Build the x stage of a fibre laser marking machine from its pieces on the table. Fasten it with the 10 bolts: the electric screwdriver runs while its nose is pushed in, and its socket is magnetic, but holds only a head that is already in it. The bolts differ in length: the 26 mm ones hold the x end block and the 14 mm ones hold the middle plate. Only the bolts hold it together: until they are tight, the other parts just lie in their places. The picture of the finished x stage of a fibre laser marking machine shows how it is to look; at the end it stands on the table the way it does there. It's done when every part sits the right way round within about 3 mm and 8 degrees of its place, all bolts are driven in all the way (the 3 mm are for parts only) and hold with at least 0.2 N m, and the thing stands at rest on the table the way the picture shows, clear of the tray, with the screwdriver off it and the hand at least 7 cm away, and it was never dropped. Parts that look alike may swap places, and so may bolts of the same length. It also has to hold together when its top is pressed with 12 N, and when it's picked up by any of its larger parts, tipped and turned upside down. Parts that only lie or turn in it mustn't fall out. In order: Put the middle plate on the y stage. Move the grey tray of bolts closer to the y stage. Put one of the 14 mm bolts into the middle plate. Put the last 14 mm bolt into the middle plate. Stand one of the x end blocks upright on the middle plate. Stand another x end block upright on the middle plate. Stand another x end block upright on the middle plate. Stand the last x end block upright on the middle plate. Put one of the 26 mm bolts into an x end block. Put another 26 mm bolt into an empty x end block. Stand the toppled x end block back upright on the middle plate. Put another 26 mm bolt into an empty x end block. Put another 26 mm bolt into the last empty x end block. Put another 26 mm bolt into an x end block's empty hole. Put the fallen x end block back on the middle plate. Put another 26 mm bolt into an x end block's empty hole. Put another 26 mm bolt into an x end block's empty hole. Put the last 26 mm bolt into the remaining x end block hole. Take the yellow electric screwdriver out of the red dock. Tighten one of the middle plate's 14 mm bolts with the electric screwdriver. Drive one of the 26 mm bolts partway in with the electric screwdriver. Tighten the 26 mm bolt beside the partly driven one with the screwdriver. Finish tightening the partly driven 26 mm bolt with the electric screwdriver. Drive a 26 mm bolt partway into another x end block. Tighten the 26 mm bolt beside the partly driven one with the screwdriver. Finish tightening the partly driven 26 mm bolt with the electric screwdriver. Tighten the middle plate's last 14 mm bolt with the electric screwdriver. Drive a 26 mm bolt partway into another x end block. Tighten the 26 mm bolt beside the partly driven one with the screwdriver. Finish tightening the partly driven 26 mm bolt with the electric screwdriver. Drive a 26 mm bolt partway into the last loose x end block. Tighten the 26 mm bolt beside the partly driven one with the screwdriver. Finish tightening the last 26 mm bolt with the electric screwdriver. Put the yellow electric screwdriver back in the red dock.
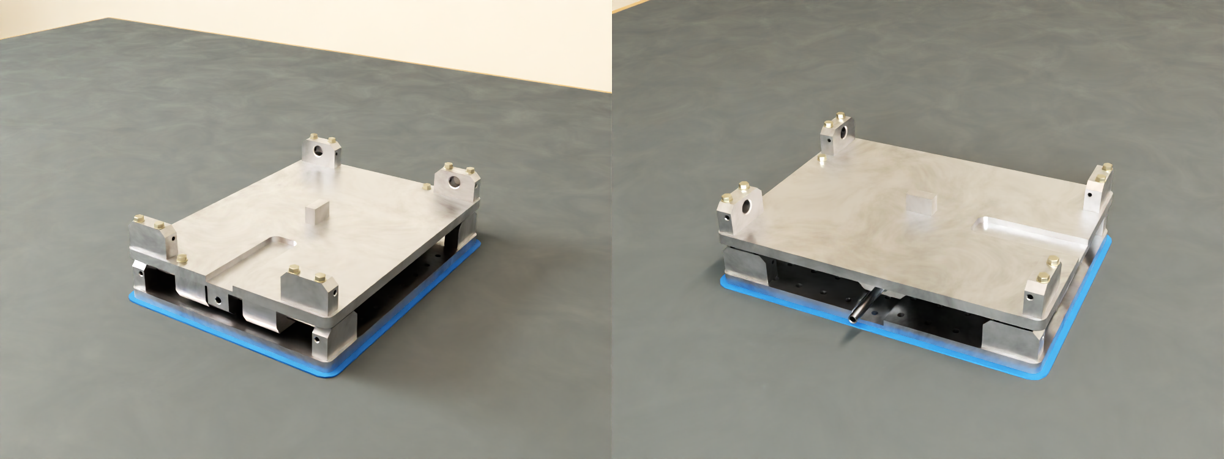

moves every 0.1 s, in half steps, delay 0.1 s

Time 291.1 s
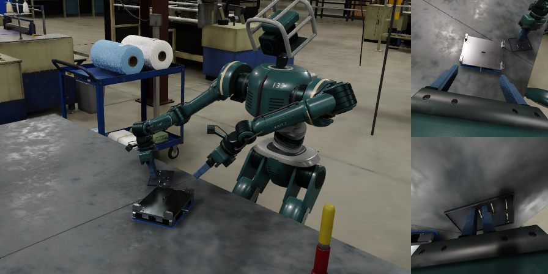C520 R451701675525597498512500599012e473653742 L500653588438574526540500592090e602581569

R500502500500500500488
hold
hold
R500500500
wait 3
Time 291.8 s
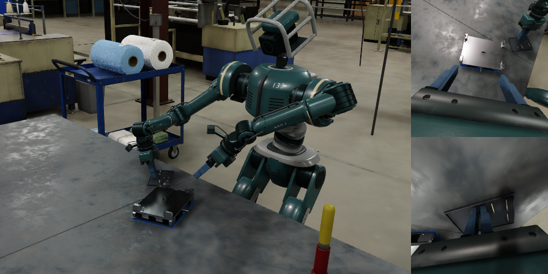C520 R451701675525597497511500599006e473653741 L500653588438574527540500592090e602581569

hold
hold
hold
hold
hold
hold
R500502500
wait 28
R500498500
R500490498498500500500
R503474490492494501500
R506462479486486503500
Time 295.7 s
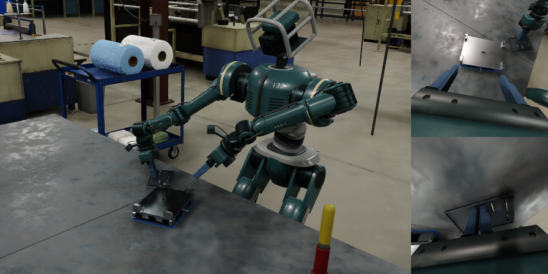C520 R451701675525597497512500599006e473652742 L500653588438574527540500592090e602581569

R508454459475478506500
R510448437467470509500
R516450417460464514500
R522456406456462518500
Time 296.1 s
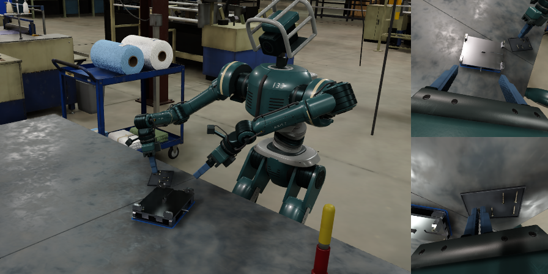C520 R453691666522596484495517598006e472651741 L500653588438574526540500592090e602581569

R524462402456460520500
R524466402457462524500
R526468402457464528500
R526470402457466530500e514524463
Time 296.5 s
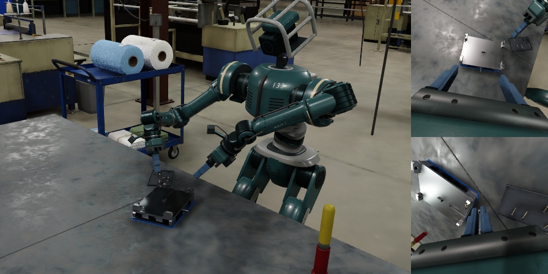C520 R458683645516590460463543582006e472654735 L500653588438574526540500592090e602581569

R526474398459466532500
R527478396460468534500
R527480396462470538500
R526482398462472540500
